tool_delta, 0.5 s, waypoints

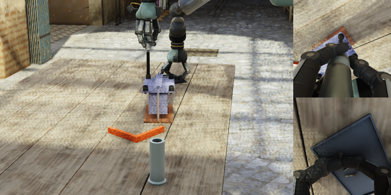R 134 561 2127, 0 100 0, -100 -1 8, 0, tips 0 -8 129, 23 91 138, 0 4 131, -23 91 138. L 6 316 1746, -1 100 -1, 66 1 75, 24, tips 0 17 144, 23 1 145, 0 -25 147, -23 3 143. Camera 568, 0 29 96, 100 1 0

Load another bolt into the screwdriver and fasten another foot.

R500500501500500500500t500503498i500498501m500495497r500498500 L499499506501500500485t500481491i500498501m500522492r500500500
